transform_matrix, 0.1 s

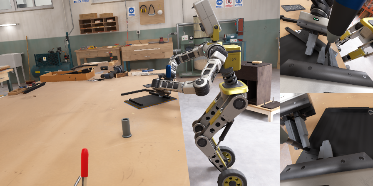R 436 131 23, 36 73 -58, 90 -44 1, 0. L 385 159 55, -29 -82 -50, -94 35 -3, 10. Base. Camera 317 1846 521, 15 -95 -26, -99 -13 -8
right matrix: 0.250 0.897 0.364 0.436 0.519 -0.442 0.732 0.131 0.817 0.007 -0.576 0.023; gripper: 0.000
left matrix: -0.199 -0.936 -0.292 0.385 -0.460 0.352 -0.815 0.159 0.866 -0.028 -0.500 0.055; gripper: 0.010
base: 0.000 0.000 0.000

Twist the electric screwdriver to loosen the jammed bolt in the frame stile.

right matrix: 0.277 0.893 0.355 0.435 0.551 -0.450 0.703 0.127 0.787 0.001 -0.617 0.001
left matrix: -0.054 -0.994 -0.091 0.383 -0.499 0.106 -0.860 0.159 0.865 -0.001 -0.502 0.055; gripper: 0.000
